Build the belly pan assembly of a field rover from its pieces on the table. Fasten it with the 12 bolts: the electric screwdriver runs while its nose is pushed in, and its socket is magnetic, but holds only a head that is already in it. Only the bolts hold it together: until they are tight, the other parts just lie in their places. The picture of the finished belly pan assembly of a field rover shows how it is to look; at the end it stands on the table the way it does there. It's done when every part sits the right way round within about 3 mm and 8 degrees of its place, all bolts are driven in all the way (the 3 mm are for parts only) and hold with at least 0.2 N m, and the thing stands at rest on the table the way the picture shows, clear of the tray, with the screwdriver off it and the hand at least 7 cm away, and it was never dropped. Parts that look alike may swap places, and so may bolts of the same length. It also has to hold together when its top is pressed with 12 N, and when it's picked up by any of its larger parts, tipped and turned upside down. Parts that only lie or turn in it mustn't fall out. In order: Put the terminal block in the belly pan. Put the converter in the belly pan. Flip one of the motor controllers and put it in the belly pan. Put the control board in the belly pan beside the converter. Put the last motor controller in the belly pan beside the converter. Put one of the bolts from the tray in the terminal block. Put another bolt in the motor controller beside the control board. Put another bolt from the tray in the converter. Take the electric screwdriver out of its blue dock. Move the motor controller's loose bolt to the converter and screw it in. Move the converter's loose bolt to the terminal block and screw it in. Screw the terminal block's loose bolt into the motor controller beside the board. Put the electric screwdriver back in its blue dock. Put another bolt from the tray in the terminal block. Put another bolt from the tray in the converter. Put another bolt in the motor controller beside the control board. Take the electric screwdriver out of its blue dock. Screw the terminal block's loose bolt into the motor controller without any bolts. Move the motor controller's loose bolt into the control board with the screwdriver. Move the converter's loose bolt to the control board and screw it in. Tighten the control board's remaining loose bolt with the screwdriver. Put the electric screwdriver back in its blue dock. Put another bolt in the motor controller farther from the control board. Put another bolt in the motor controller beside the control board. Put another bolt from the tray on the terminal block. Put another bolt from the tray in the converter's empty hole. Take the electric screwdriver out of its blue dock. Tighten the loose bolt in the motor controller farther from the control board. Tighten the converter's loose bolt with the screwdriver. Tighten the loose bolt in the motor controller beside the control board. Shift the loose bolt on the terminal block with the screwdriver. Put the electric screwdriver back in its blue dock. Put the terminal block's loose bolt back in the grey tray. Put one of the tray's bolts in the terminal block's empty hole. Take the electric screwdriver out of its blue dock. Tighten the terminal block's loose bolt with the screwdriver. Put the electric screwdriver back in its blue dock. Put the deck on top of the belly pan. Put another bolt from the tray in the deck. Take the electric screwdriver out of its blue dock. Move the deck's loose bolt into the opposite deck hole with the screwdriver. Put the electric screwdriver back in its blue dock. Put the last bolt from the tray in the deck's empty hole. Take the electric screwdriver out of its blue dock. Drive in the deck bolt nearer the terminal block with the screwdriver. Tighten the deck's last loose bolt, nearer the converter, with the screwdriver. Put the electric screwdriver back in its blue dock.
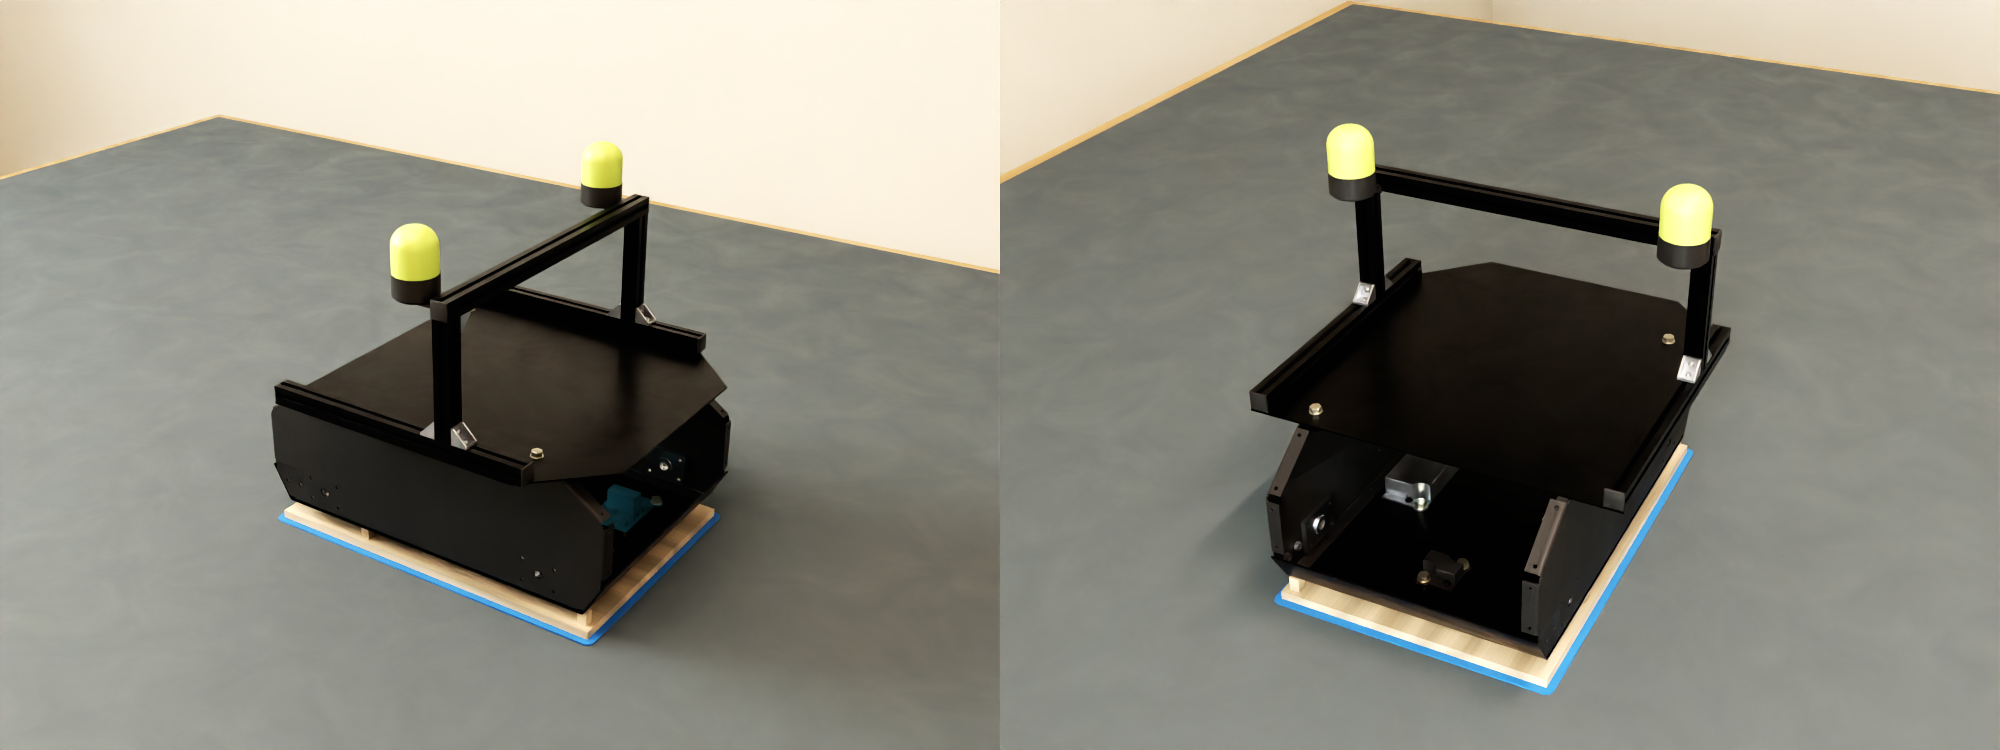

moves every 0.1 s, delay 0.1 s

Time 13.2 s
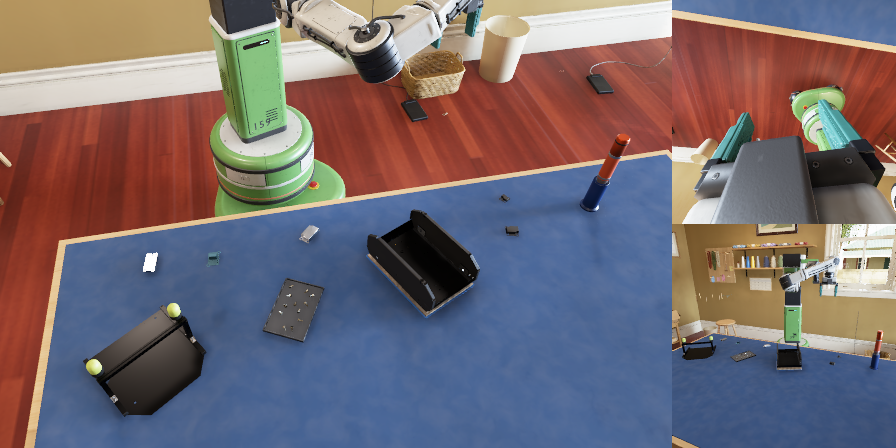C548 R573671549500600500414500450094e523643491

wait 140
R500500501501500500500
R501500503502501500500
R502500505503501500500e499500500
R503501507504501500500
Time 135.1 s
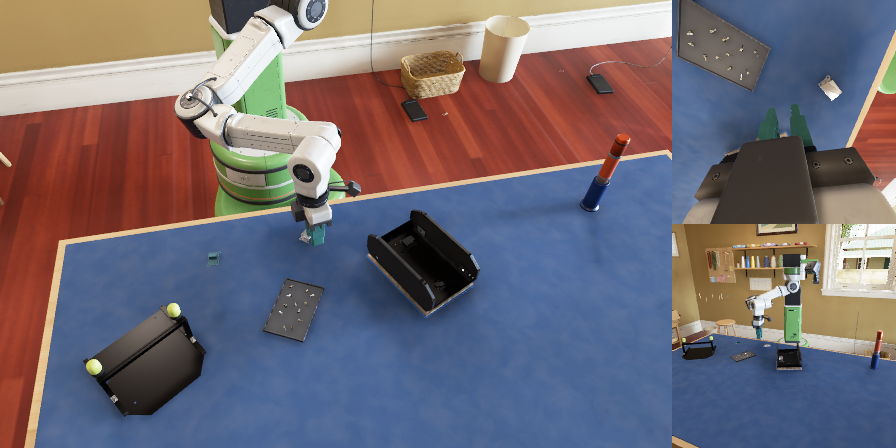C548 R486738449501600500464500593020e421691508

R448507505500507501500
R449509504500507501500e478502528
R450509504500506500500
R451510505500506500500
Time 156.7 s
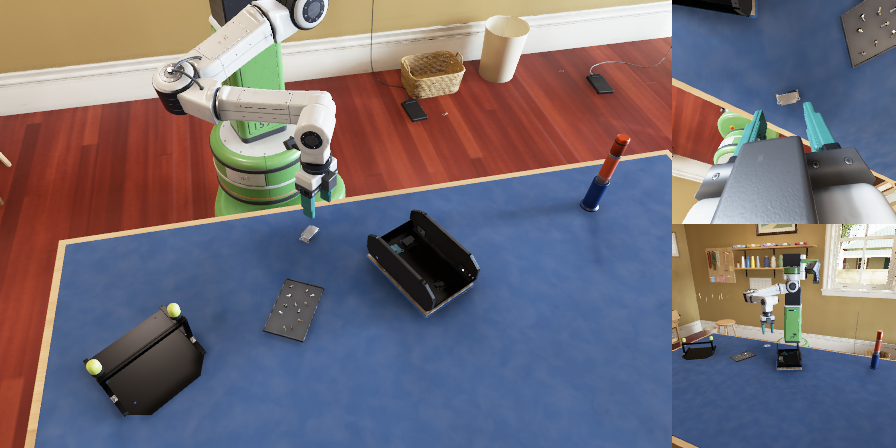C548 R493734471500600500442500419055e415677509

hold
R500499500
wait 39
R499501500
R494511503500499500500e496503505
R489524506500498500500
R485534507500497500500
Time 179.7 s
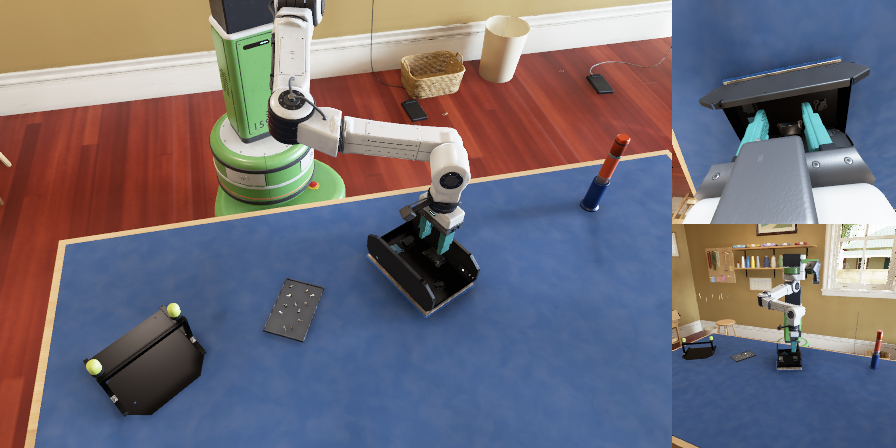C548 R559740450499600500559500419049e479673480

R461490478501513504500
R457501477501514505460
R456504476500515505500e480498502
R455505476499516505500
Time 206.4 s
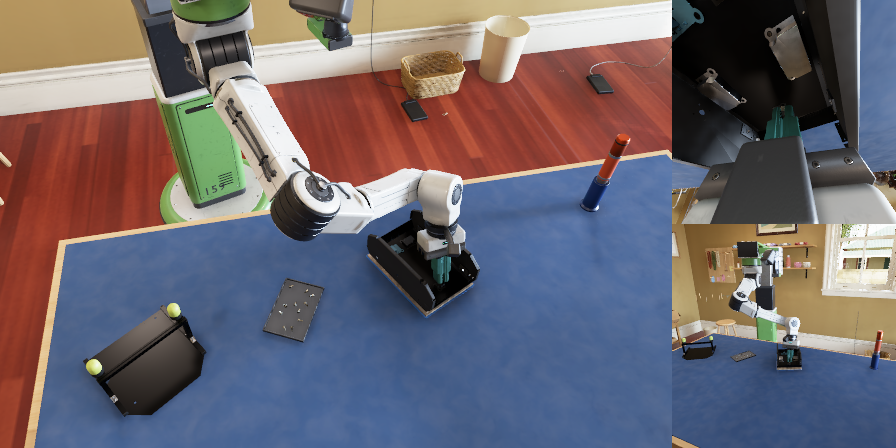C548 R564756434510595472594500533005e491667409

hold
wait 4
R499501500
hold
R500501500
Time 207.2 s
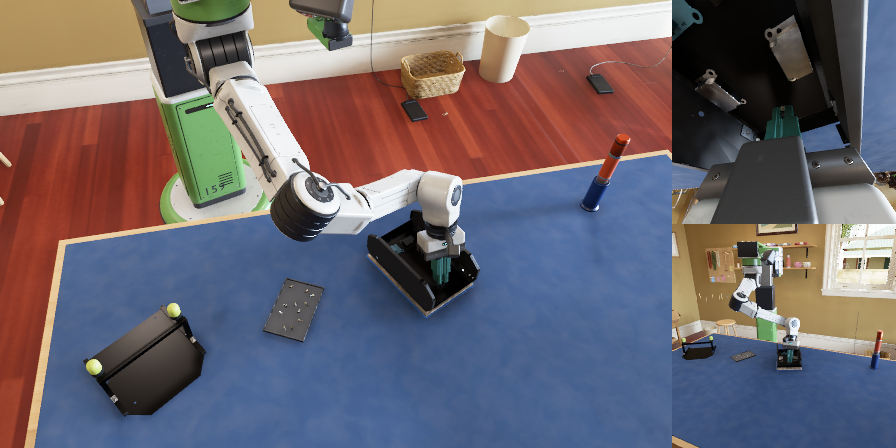C548 R564756434510595472594500533005e491667409

R501501499
R501502499
R500501499
hold
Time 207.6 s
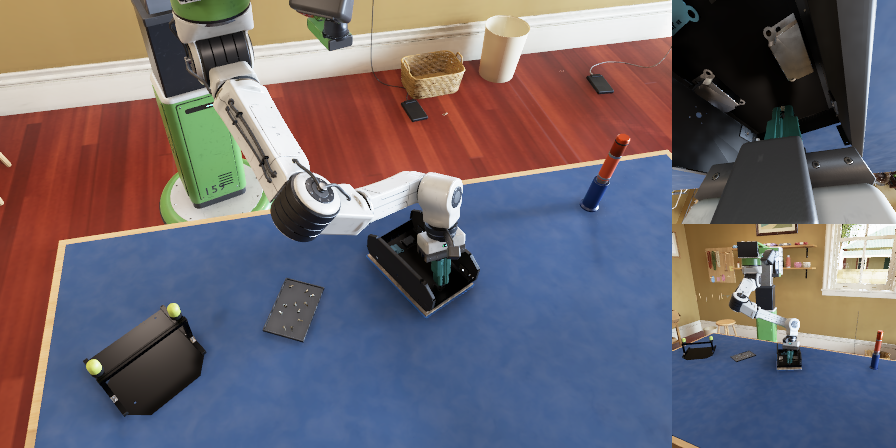C548 R564757434510595472594500533005e491667409

hold
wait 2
R500499500500500500515
R500500500500500500504
hold
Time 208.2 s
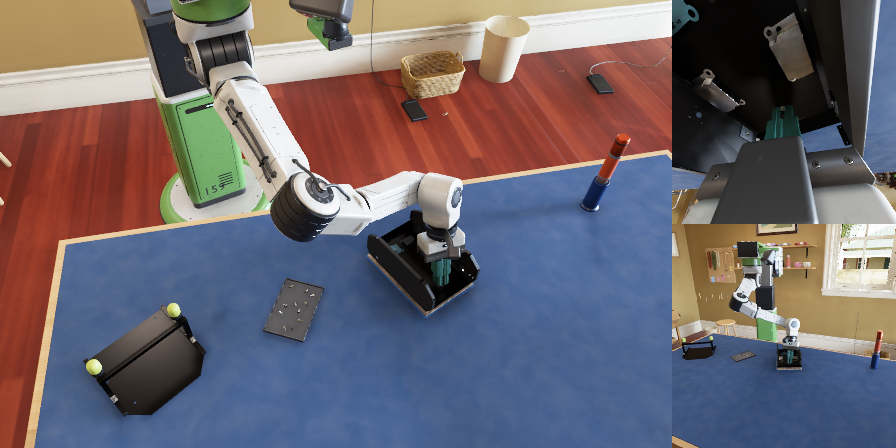C548 R564757434510596472594500533005e491668409

R500499500
R500498500
R500496500
R499496500
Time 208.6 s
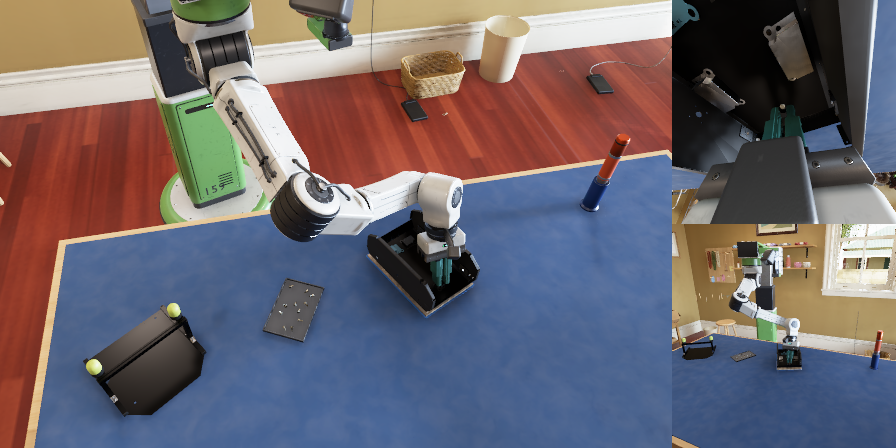C548 R564757433510595472594500533007e491667409

R499497500
R500498500
hold
hold
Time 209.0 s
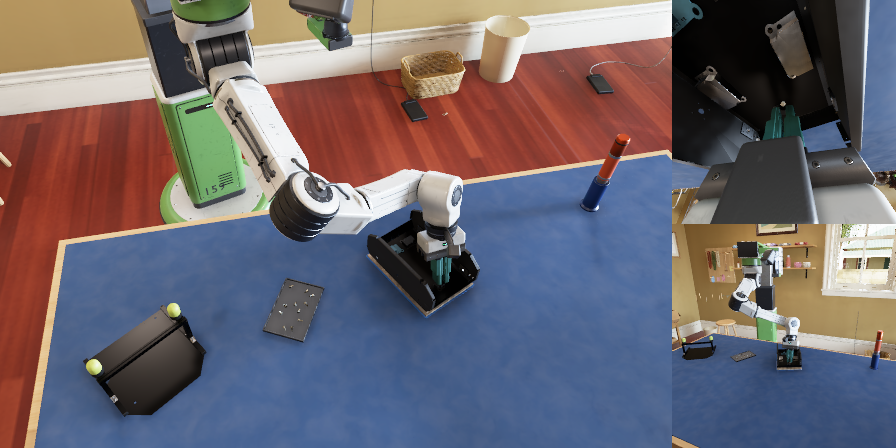C548 R564755433510595472594500533007e491667409

hold
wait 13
R500494500
R500481500e501485496
R499467500
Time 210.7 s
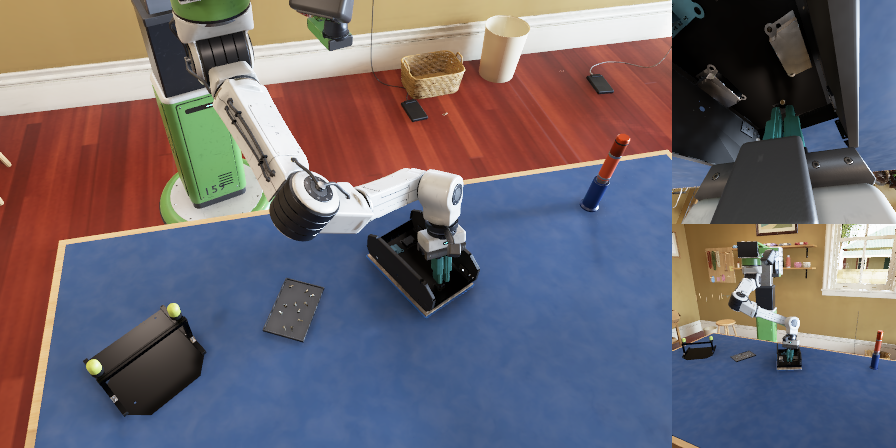C548 R564754433510596472594500533007e491666409

R497456500501501500500
R490455498503506500500
R478465494508516501500
R468478490512525501500e466493485
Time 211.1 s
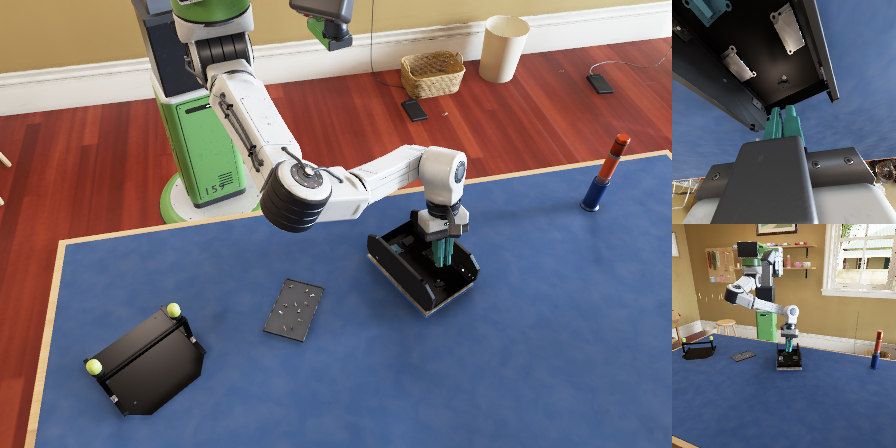C548 R561736433509596475596498527007e488656405

R463491488513529502500
R462500489513529503505
R461503490512529505500
R461501490511530506500e465505493
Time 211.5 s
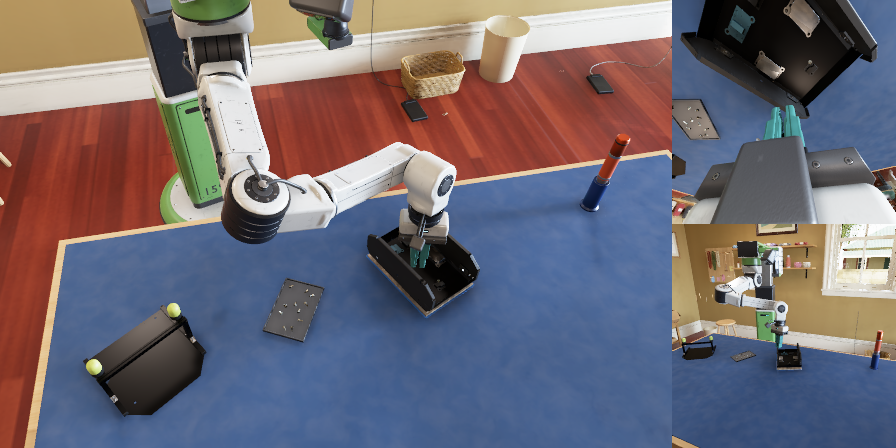C548 R544733427497600494598502480007e468657398

R462500491510530507500
R461500491509530509500
R461500491509529510497
R462500492508529511500e471501498
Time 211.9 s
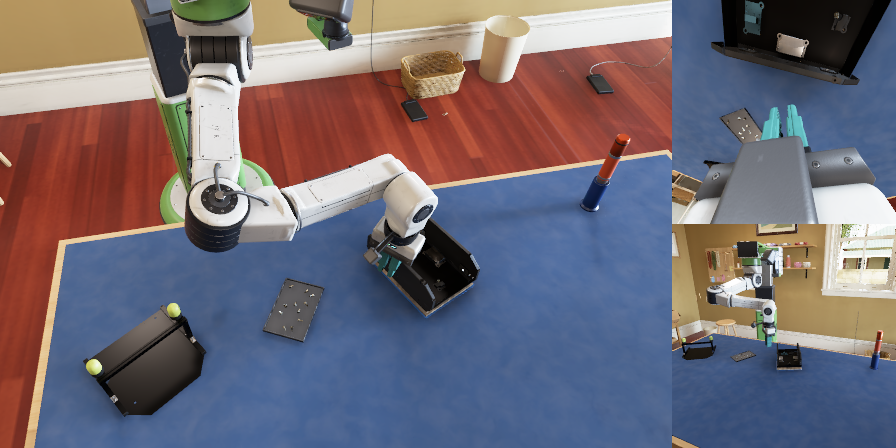C548 R527733423486598512578518441012e453659396

R462500493507529513500
R463499493506528514500
R463498492506527515500
R464499492505527516500e479495501
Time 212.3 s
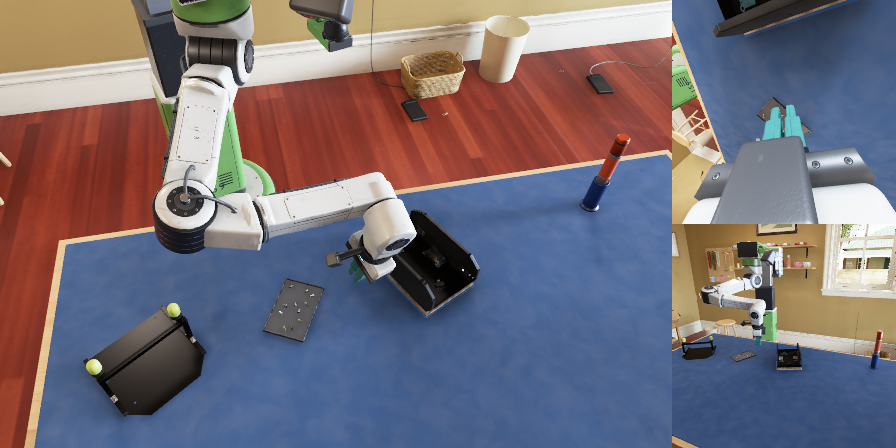C548 R513733421477594527547535419009e444659396

R464499493504527517500
R464500493503526519500
R465502492503525520500
R466503492502524521500
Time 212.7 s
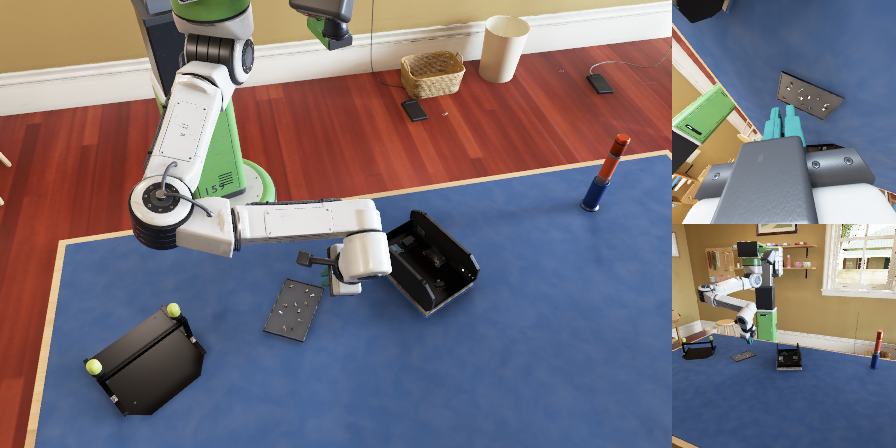C548 R496733417466583545496547412009e434658396

R464505493502523522500e491496500
R465508494501522523500
R466511492500521524500
R467514491500520525500
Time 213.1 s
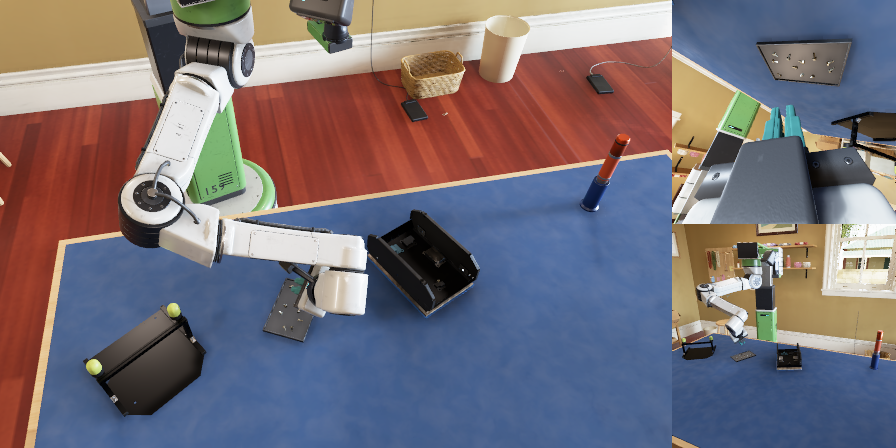C548 R483736414459571557457541419009e431657397

R468519491499519525500
R468524492498518526500
R470527493498516526500e513516502
R476529495498513523500
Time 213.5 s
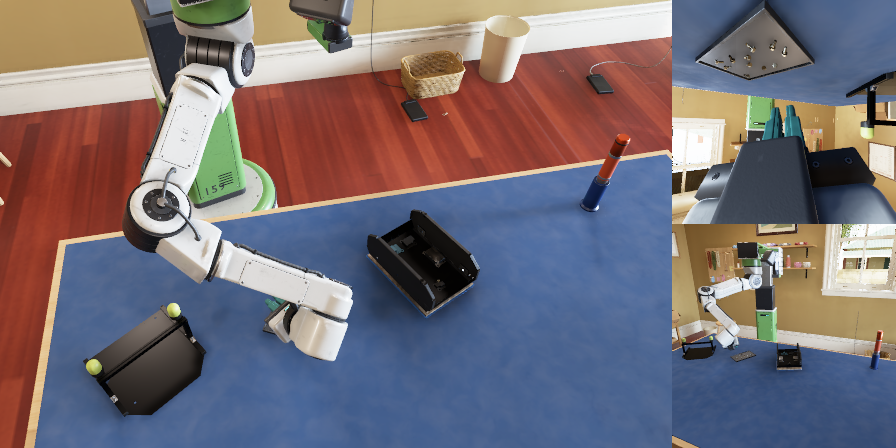C548 R469745410453555569425517436009e432661397

R489528499499508515500
R499524502499503507500
R502512502
R500503501500500501500
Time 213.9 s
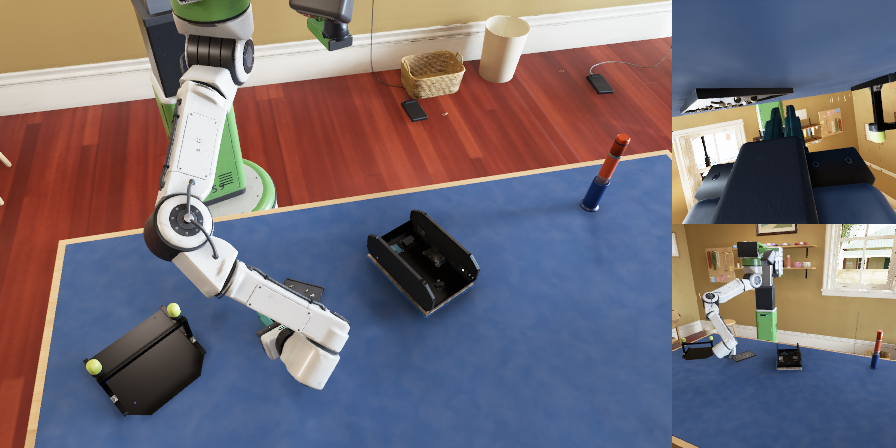C548 R465756410450547573417500444009e439670399

hold
hold
hold
hold
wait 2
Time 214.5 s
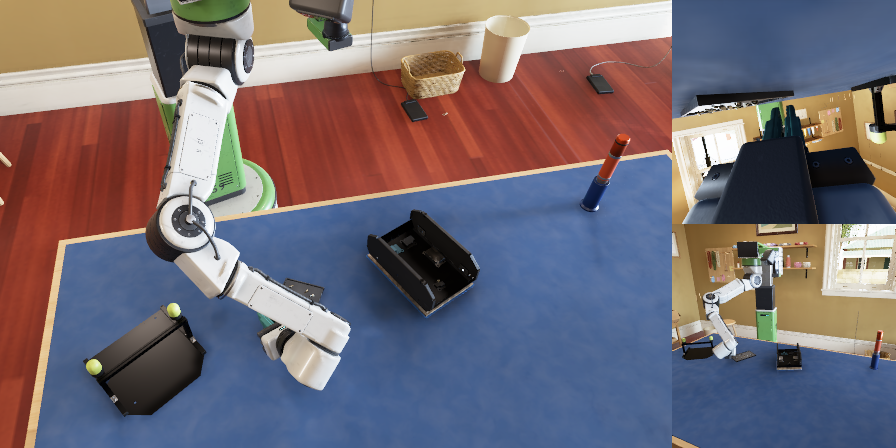C548 R465756410450546573417500444009e439671399

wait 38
R503500502
R508499505499501500500
R512499508
R514500508500501499500
R514501508e508501499
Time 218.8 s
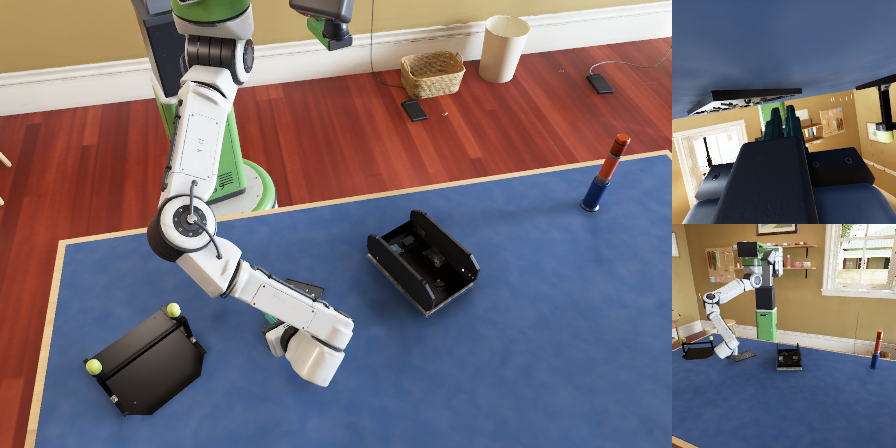C548 R467755412451547573417499445009e440671399

R511501506500501500500
R507502504
R503503502
R501504501
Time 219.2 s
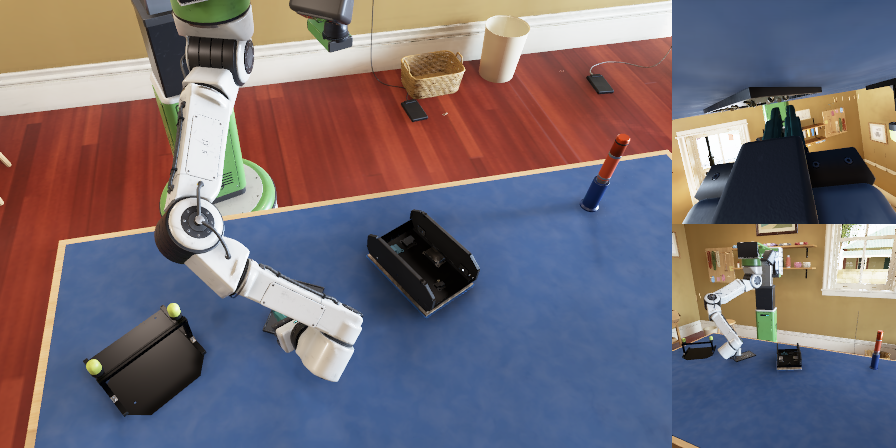C548 R472756415452547574416500445009e443672399

R500504500
R499504501
R499503501
R500503501
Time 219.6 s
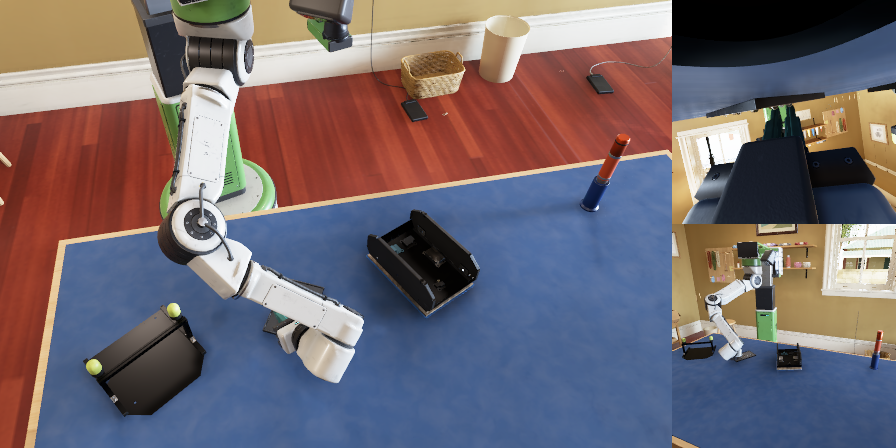C548 R472758415452547574416500446009e443673399

hold
hold
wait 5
R501500500
hold
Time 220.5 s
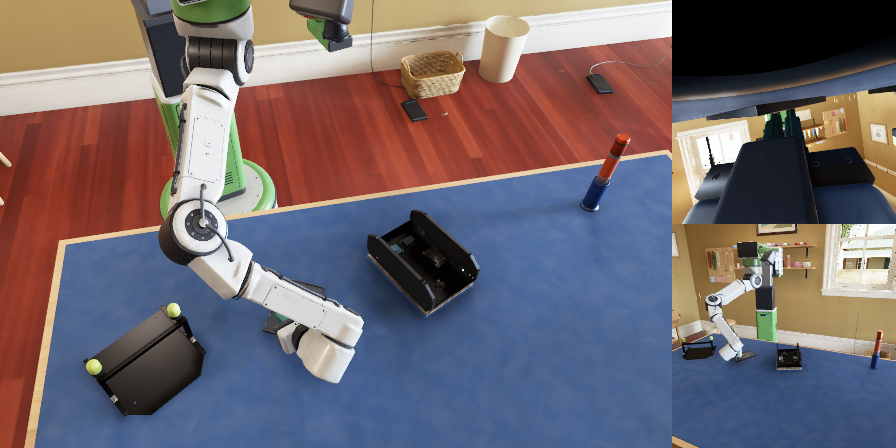C548 R472759415452547574416500446009e444674400

hold
hold
hold
hold
R500499500500500500492
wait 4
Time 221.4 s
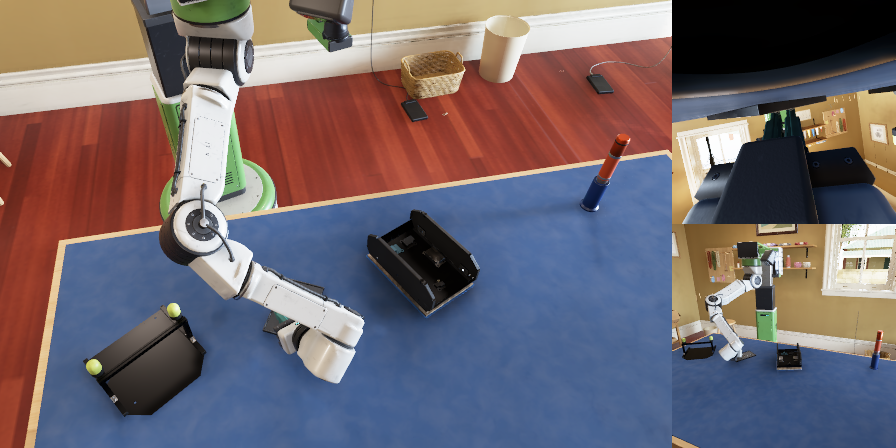C548 R473759415452547574416500446005e444674400

hold
hold
hold
hold
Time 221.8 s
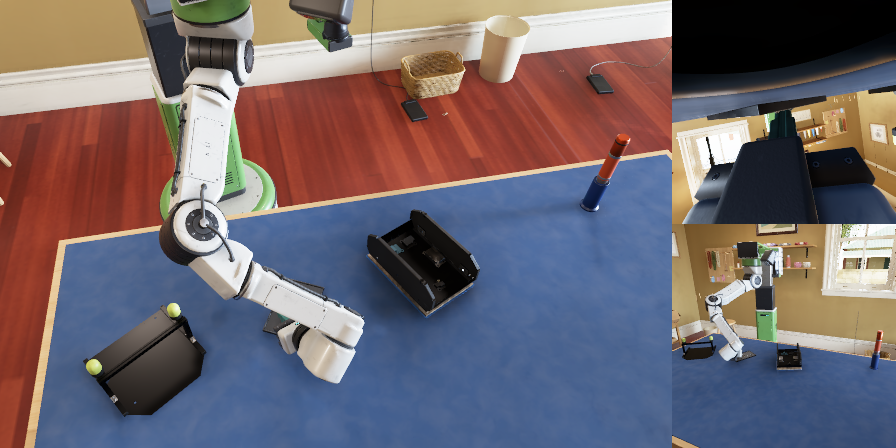C548 R473759415452547574416500446000e444674400

hold
hold
hold
R500500500500500500514
R500500500500500500509
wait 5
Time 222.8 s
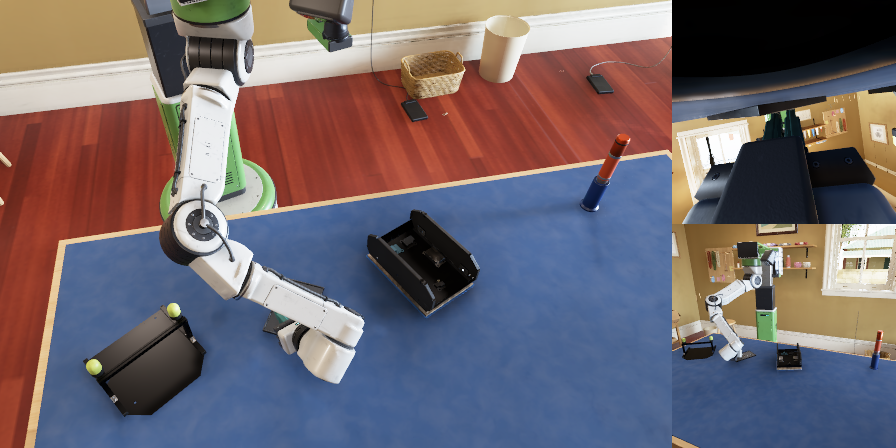C548 R473759415452547574416500446008e444674400

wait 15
R499498500
R498488499
R495477497
R483478490e483480496
R472487484
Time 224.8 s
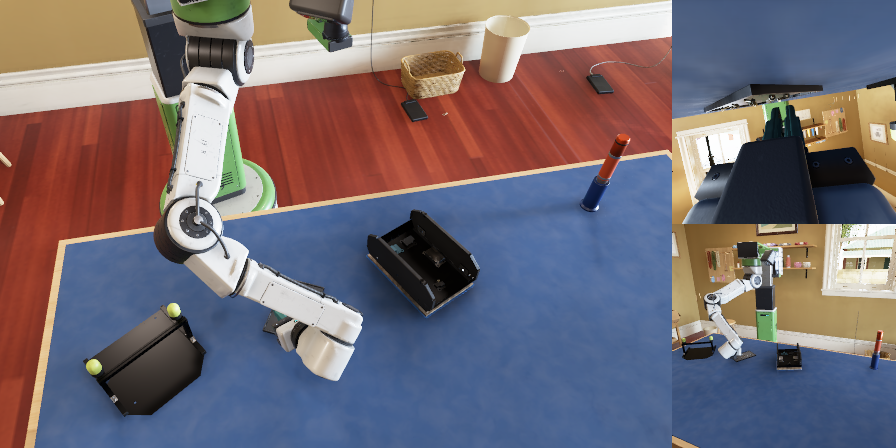C548 R472754414452547574416500445008e441670399

R480502489
R496515498
R503514502
hold
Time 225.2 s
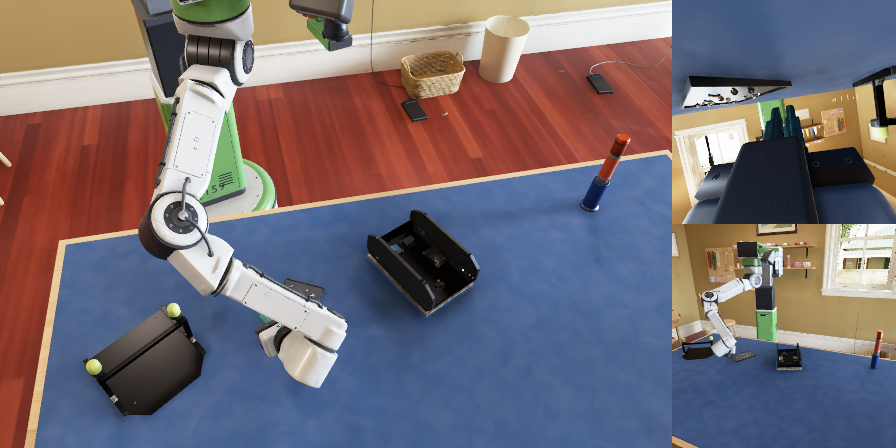C548 R465755411452547574416500446008e438670399

hold
hold
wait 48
R501492501499501500500
R501481502499504500500
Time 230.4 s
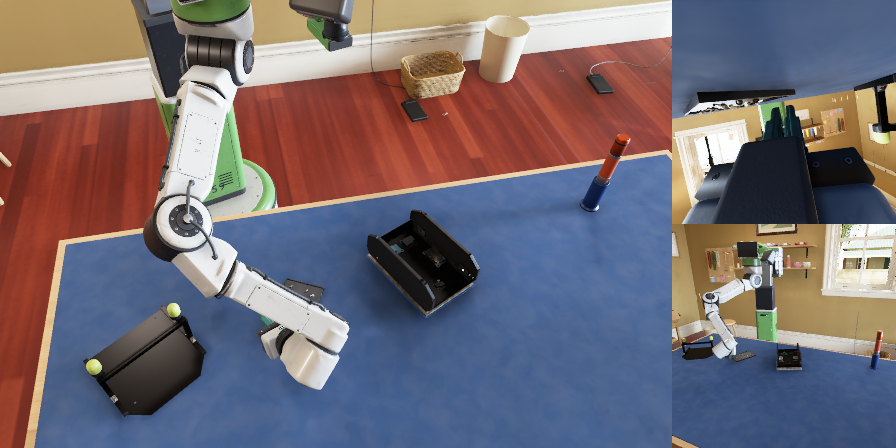C548 R465755411452547574416500446008e437670399

R503481505497511498500e479481498
R506491509494520497500
R507498511494525498500
R508501511496528498500
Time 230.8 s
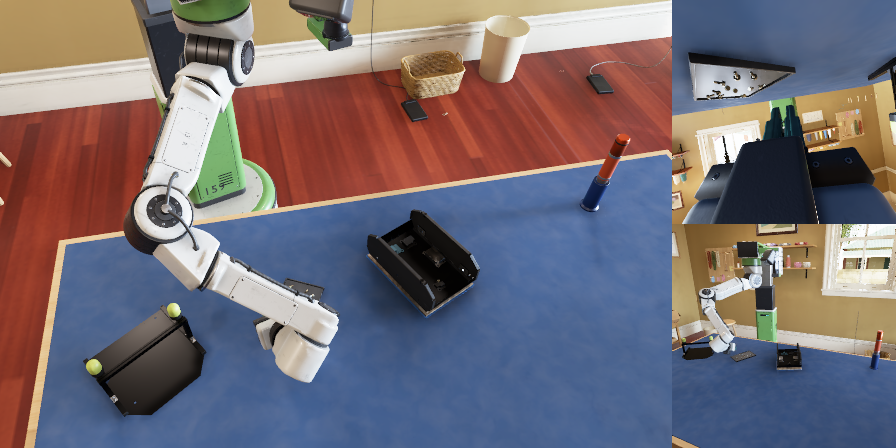C548 R467750413469553579407499464008e425664399

R509501510499528498500
R508501509502528499500e467504513
R508503509505527499500
R508505508507525499500
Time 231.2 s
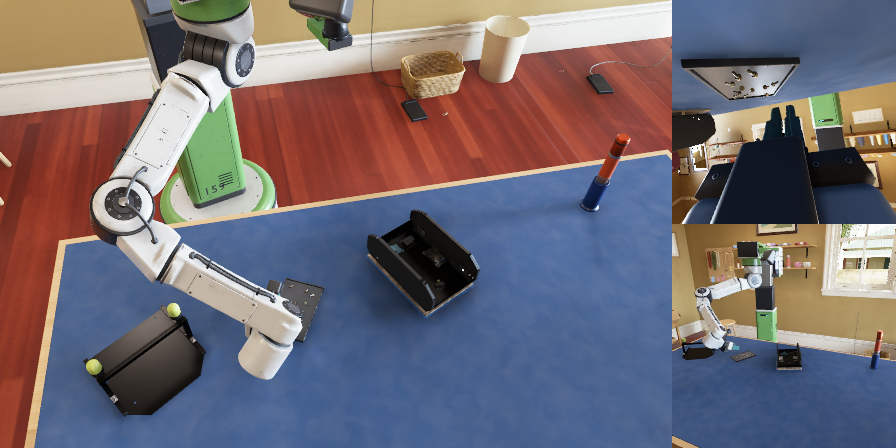C548 R470750417499554584400500499008e414664403

R509509505506518499500
R510515501504510500500
R507513499
R503506500500501500500
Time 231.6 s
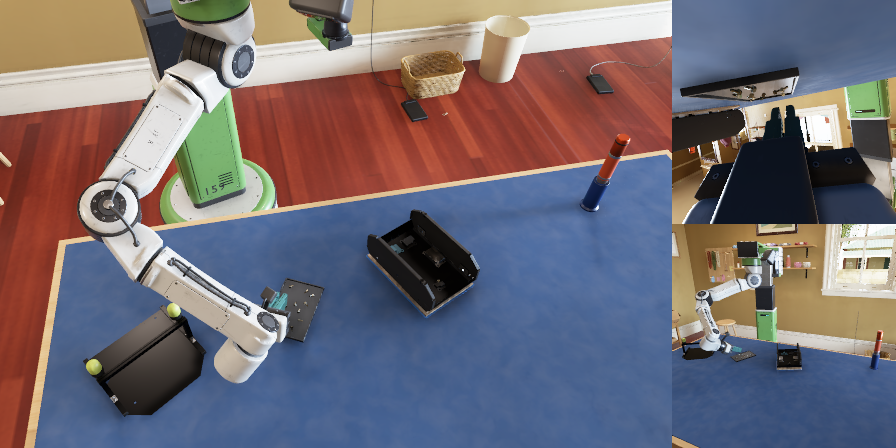C548 R474754419523547585403500526008e408671408

hold
hold
hold
hold
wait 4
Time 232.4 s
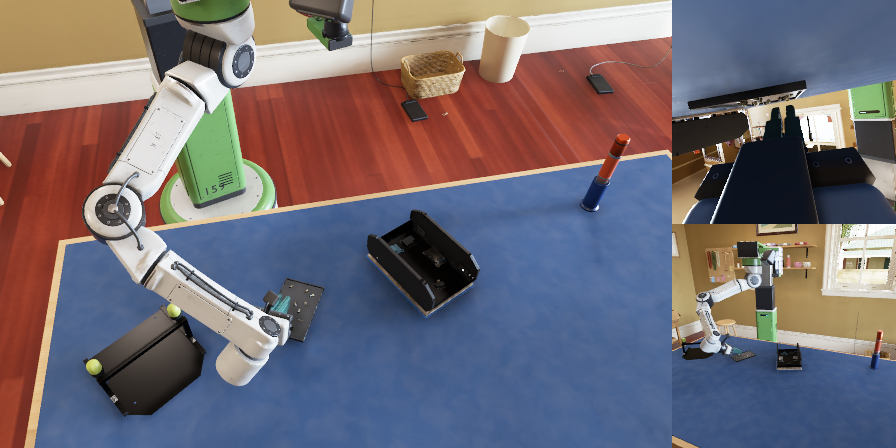C548 R475756419524547585404500527008e408673408

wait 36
R501500499
R507500498
R513499497
R516499496e513501494
R515500495
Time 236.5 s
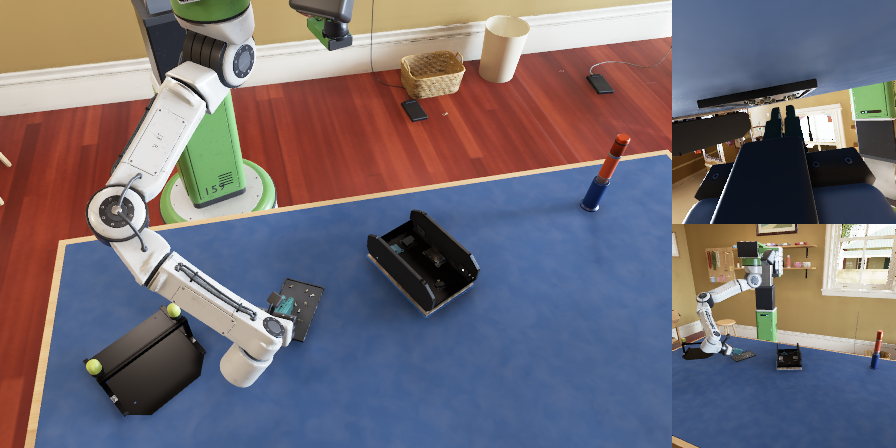C548 R477756418524547585404500527008e411673408

R512501496
R508502498
R504503499
R502504499
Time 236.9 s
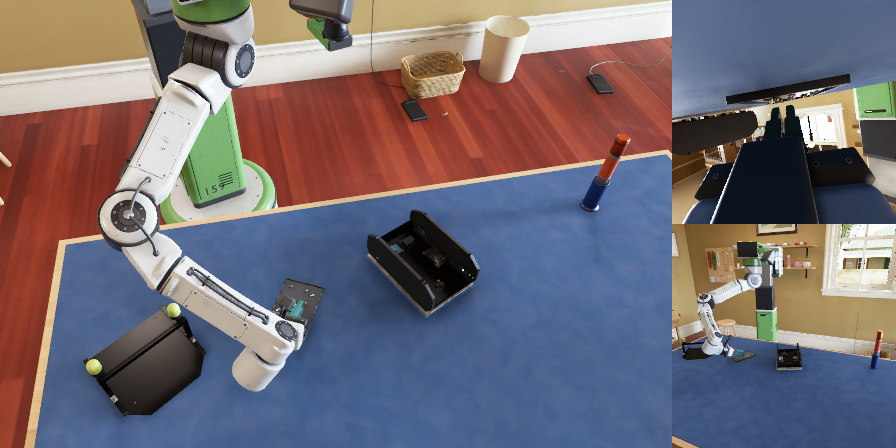C548 R483756417524547585404500527008e415674406

R500504499
R500504500
R500504501
R500503501
